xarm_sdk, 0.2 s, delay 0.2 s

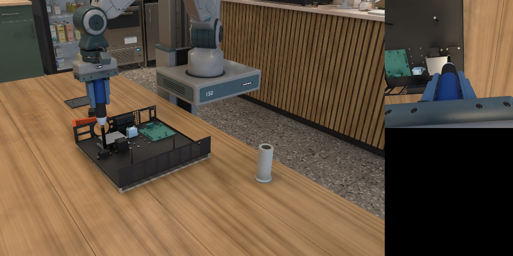R 242 -531 941, 0 0 -100, 4 -100 0, 32. Base. Camera 1146 -868 1304, -72 54 -43, 59 80 0
arm.set_servo_cartesian([241.7, -530.6, 941.2, 179.7, -0.1, 2.0])
arm.set_gripper_position(251)
base.move(0.0, 0.0, 0.0)

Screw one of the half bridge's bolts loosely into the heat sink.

arm.set_servo_cartesian([241.7, -530.7, 942.4, 179.7, -0.1, 2.0])
arm.set_gripper_position(0)
base.move(0.0, -0.1, 0.0)
